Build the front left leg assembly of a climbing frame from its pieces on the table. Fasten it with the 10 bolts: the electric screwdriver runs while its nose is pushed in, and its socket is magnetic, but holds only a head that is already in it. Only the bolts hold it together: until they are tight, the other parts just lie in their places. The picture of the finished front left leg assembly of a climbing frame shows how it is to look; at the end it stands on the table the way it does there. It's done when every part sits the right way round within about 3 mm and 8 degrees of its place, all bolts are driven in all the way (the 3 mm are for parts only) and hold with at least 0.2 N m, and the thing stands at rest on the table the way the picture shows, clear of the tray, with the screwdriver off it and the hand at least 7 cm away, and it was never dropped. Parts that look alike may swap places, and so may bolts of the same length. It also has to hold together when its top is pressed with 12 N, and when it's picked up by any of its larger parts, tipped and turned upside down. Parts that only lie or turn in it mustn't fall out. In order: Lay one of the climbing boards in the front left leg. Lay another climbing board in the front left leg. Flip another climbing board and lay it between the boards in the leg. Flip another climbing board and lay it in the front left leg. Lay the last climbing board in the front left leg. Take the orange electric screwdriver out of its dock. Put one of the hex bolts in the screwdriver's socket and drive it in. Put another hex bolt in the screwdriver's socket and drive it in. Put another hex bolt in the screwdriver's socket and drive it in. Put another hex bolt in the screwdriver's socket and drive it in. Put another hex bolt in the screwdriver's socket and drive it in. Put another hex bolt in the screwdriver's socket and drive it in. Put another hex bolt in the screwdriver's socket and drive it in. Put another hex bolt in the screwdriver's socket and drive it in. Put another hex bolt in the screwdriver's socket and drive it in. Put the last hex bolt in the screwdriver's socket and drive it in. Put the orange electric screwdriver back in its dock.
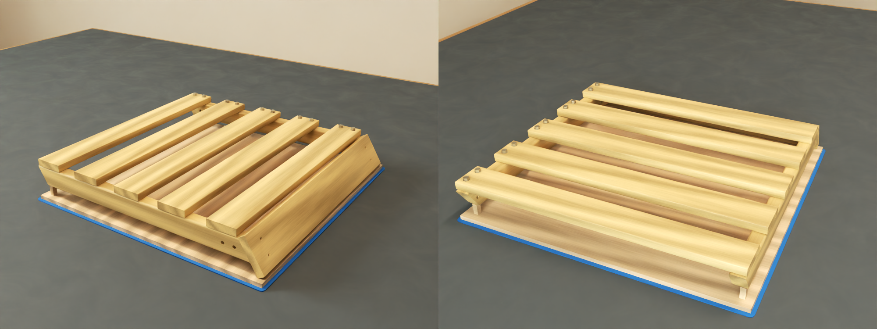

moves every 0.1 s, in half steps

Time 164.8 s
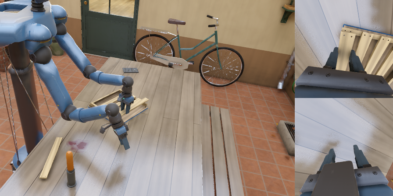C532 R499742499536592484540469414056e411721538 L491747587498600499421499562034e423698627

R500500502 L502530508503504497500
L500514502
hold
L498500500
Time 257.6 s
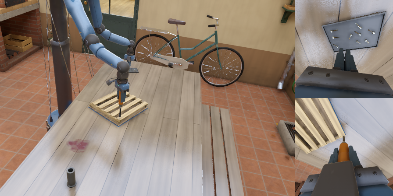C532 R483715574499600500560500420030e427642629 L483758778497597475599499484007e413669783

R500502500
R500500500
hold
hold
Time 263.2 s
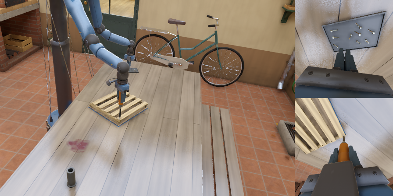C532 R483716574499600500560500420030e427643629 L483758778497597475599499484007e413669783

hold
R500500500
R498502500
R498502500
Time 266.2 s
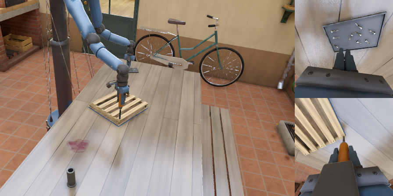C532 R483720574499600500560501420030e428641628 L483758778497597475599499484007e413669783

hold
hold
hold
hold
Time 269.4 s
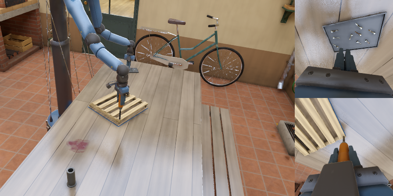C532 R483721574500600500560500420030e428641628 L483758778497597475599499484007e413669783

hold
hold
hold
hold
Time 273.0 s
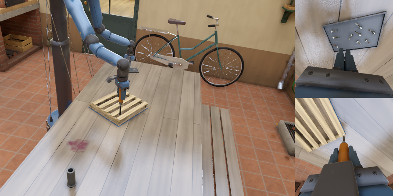C532 R483711574499600500560500420030e426643630 L483758778497597475599499484007e413669783

hold
hold
hold
R500498500
hold
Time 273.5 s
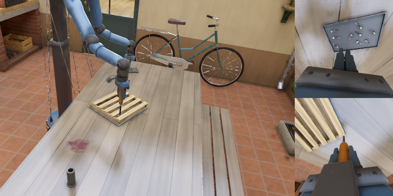C532 R483711574499600500560500420030e426643630 L483758778497597475599499484007e413669783

hold
hold
hold
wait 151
L501496504502500500500
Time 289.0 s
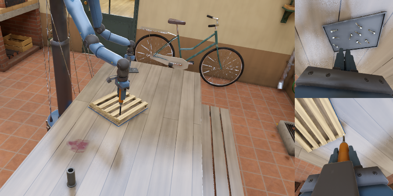C532 R483711574499600500560500420030e426643630 L483758778497597475599499484007e413669783

L508490515508502498500
L512486524512504497500
L515490527514506499500
L514498525514506499500
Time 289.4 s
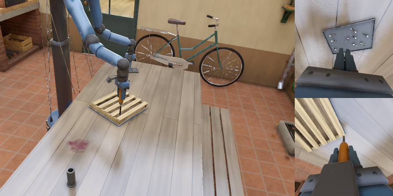C532 R483711574499600500560500420030e426643630 L486756782498599483598499482007e414669783

L508510517
L504516507504500499500
L500512502502500500500
hold
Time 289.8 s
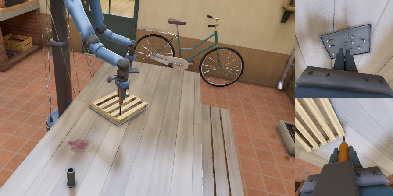C532 R483711574499600500560500420030e426643630 L487758784498599487598499480007e416668784

L498500500
hold
hold
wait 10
L500502500
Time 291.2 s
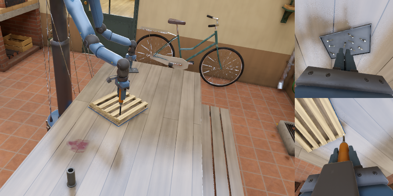C532 R483711574499600500560500420030e426643630 L487759784498599487598499480007e416668784

L500512500500502500500
L500522500500504500500
L500526500
L500522502
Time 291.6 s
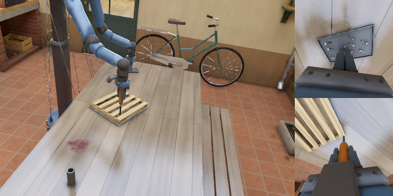C532 R483711574499600500560500420030e426643630 L487763784498599487598500479007e418668784

L499516502
L498510500
L500506500
hold
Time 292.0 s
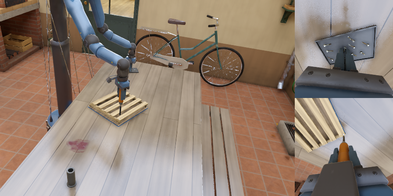C532 R483711574499600500560500420030e426643630 L487765784498599487598500479007e420667784

hold
hold
L500502500500500500493
hold
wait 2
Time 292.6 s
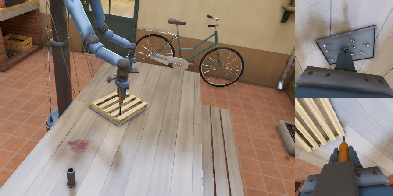C532 R483711574499600500560500420030e426643630 L487765784498599488598499479002e420668784

hold
L498502500
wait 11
R504500516502502500500 L498488500
R506502535505508497500 L500466500
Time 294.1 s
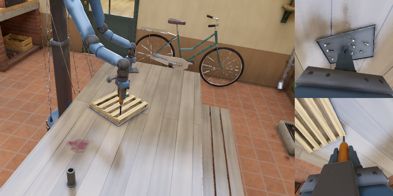C532 R484711575500600500559501420030e426644630 L487764784498599488598499479002e419668784

R508506562511514493500 L501452496498496500500
R511508582515518492500 L500452490498488500500
R508508595515518494500 L501466479497474503500
R505506600517518494500 L504486464495460505500
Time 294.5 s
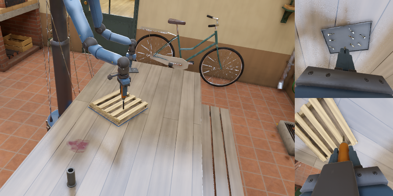C532 R486714595506599511548507413030e422651638 L488755780499599486600500493002e414669783

R500502603519518495500 L508498455494450508500
R495500602520518497500 L508500449492444508500
R491496601518516500500 L506500447490442511500
R485494600518514500500 L504500446490442511500
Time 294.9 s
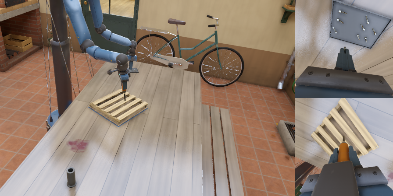C532 R485713617510597523537518409030e415659649 L490755769499598479594508534002e415669782

R480494599520516499500 L502498448491444513500
R478496600521516501500 L498498449491444514500
R483502601522516505500 L498498449491442514500
R487510600524518507500 L498500449492444516500
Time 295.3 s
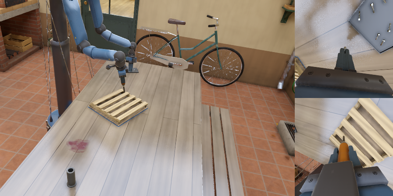C532 R481714639511592537524533409030e406665658 L490755758499596473569520569002e416669780

R487514600527520508500 L498500449492444518500
R483512601527522510500 L498498449492444518500
R478508600528522512500 L494496448490444519500
R474506599528522512500 L492496448491446521500
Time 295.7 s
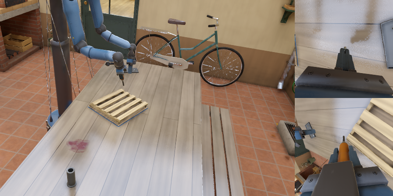C532 R477716661511584552506552415030e399668665 L489755747498594466531533589002e416668779

R472504591526520512500 L490498451491446523500
R472506581524516515500 L490498451491446523500
R479508560517512512500 L490496451493446524500
R489510540510508508500 L488496451494448526500
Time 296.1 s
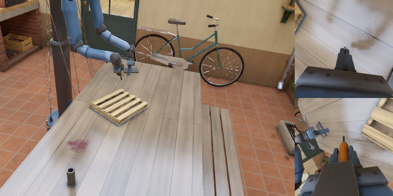C532 R472718676510577563492563423030e391669670 L487754736497592460487539591002e416668777

R497508521 L486496452492448527500
L486496452492448527500
R498498500502500500500 L485496452494448528500
L483496453495448530500
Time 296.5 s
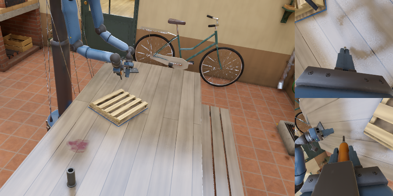C532 R471719678510576564491565424030e390670671 L484754726495589454445536575002e417668775

L481496455493450532500
L481494455493450532500
L481494455495450532500
L480496458498452533500
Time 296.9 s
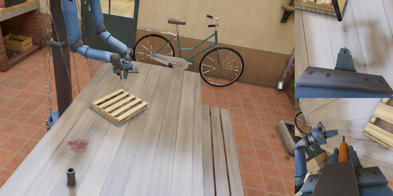C532 R471719678510576564491565424030e390670671 L480753716492585448414521547002e417668774

R500498500 L480496460497454531500
L481496463497458530500
L483496471497468523500
L490496482498478517500
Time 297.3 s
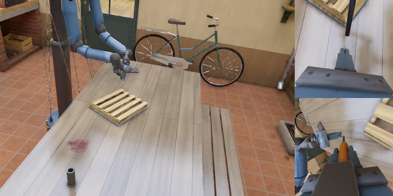C532 R471719678510576564491565424030e390670671 L476753708490582444402503521002e417668772

L494498491498488511500
hold
L500500500
hold
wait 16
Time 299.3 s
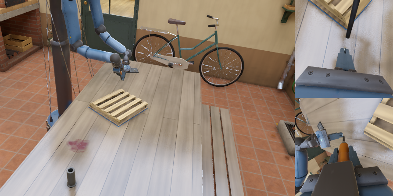C532 R471719678510576564491565424030e390670671 L476753708490582443402500517002e417668772

R500502508
R503506522
R504510524
R502510518
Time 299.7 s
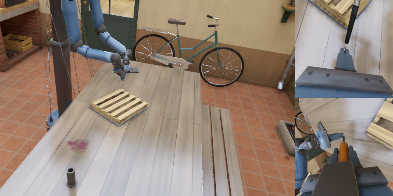C532 R472721682510576564491565424030e390670671 L476753708490582443402500517002e417668772

R500508510
R501506506 L500498500
R501502504
R500500502
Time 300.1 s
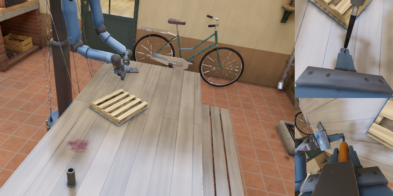C532 R472723683510576564491565424030e390670671 L476752708490582443402500517002e417668772

hold
R498500500
hold
R500500498
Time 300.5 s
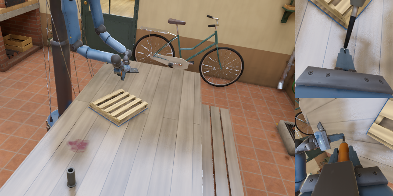C532 R472723683510576564491565424030e390670672 L476752708489582443402499518002e417668772

R502498500
R502496501
hold
R499498502
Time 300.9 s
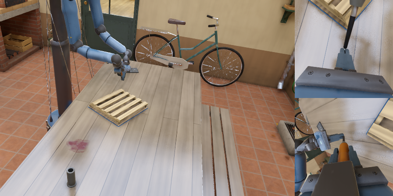C532 R473723684510576564491565424030e390670671 L476752708490582443402500517002e417668772

R496498501
R496500499
R498500499503504503500
R500500500502510510500
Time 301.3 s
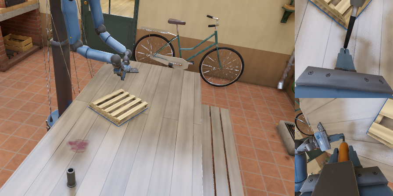C532 R472723683510576564489565425030e390670672 L475753708489582443402499518002e417668772

R500498502500502502500
R500498502497482486500
R500498502497482486500
R500500502500500500500
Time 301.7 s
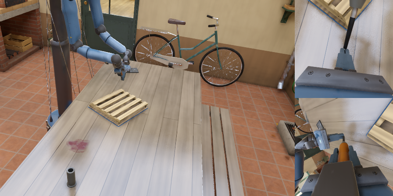C532 R472723684510576564496564424030e390670671 L476752708490582443402500518002e417668772

R498500500502510508500
hold
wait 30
L498500500500500500514
L498500500500500500507
